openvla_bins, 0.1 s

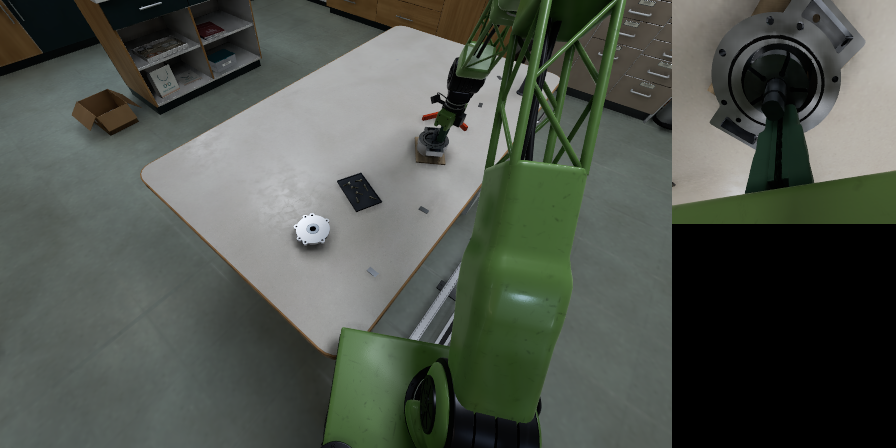R 378 -298 1027, -2 57 82, 69 -59 42, 2. Base. Head 10 55. Camera 724, 0 -57 -82

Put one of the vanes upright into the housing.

128 129 129 128 128 128 1 128 128 128 128 128
